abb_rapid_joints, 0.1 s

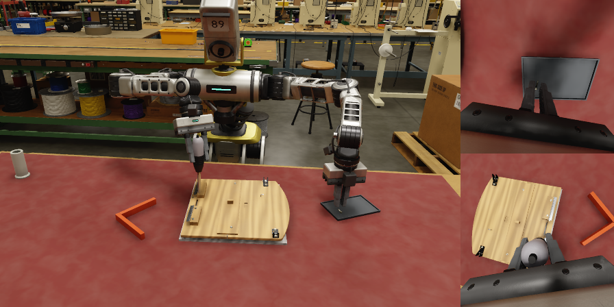R joints 102 19 -88 86 -95 76 -141, 534 1 154, 38 22 -90, 50 -86 0, 33. L joints 104 52 -116 64 -76 81 24, 526 422 34, 0 0 -100, -26 97 0, 10. Torso joints 253. Base. Camera 1506 226 628, -90 -12 -42, -14 99 0
T_ROB_R: MoveAbsJ [101.8,19.2,-88.0,86.2,-95.2,76.2,-141.2], vmax, fine, tool0;
T_ROB_R: g_MoveTo 32.8;
T_ROB_L: MoveAbsJ [103.9,52.0,-116.2,64.0,-75.5,80.6,23.8], vmax, fine, tool0;
T_ROB_L: g_MoveTo 10.0;
Set_torso [252.9];
Set_base [0.0,0.0,0.0];

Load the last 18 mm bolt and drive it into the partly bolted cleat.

T_ROB_R: MoveAbsJ [101.1,19.2,-88.5,86.3,-95.6,75.7,-141.1], vmax, fine, tool0;
T_ROB_R: g_MoveTo 23.5;
T_ROB_L: MoveAbsJ [102.8,52.0,-116.2,63.8,-75.7,79.5,23.2], vmax, fine, tool0;
